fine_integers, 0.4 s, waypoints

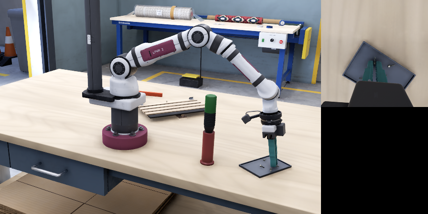R 52 -545 18, -1 -17 -98, -100 6 0, 6. Camera -1171 -719 600, 85 42 -32, 44 -90 2
5192,-54528,1767,20578,-21946,1820,610

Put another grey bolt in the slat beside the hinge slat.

7676,-52132,5136,20922,-22376,1640,6
